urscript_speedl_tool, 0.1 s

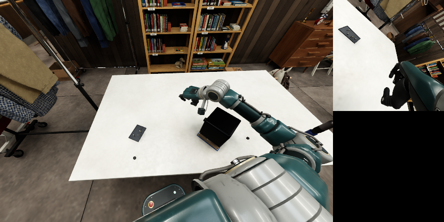R 126 485 441, 9 94 32, -86 -9 51, 17, tips 17 24 107, 17 69 108, 6 44 74, -10 40 66, -21 39 59. Base. Head -22 52. Camera 714, 0 79 61, 100 0 0

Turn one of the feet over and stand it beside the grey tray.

speedl(in_tool([0.145, 0.167, -0.042, -0.07, -0.24, -0.26]), a=5)
rq_move(210)
set_thumb([0.000, 0.000, 0.000])
set_index([0.000, 0.000, 0.000])
set_middle([0.000, 0.000, 0.000])
set_ring([0.000, 0.000, 0.000])
set_little([0.000, 0.000, 0.000])
set_base([0.000, 0.000, 0.00])
set_head([0.00, 0.00])
